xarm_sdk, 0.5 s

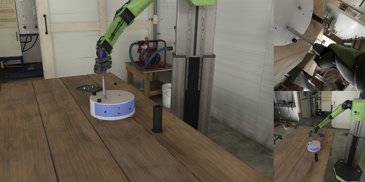R 486 -538 244, 82 -55 -14, 53 83 -14, 0, tips 36 65 102, 20 37 69, 5 37 68, -9 33 64. Base. Camera 1628 -306 508, -95 -3 -31, -3 100 -1
arm.set_servo_cartesian([485.6, -537.6, 243.7, -136.4, 78.7, -169.6])
arm.set_gripper_position(0)
arm.move_thumb(36.1, 65.3, 101.6)
arm.move_index(20.1, 37.4, 69.0)
arm.move_middle(5.4, 36.9, 67.9)
arm.move_ring(-9.3, 32.6, 64.3)
base.move(0.0, 0.0, 0.0)

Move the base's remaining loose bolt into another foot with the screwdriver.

arm.set_servo_cartesian([480.1, -538.8, 243.5, -138.7, 79.6, -171.0])
arm.move_thumb(34.1, 69.5, 99.3)
arm.move_index(21.1, 45.2, 54.3)
arm.move_middle(5.4, 44.9, 55.9)
arm.move_ring(-10.2, 42.3, 48.6)
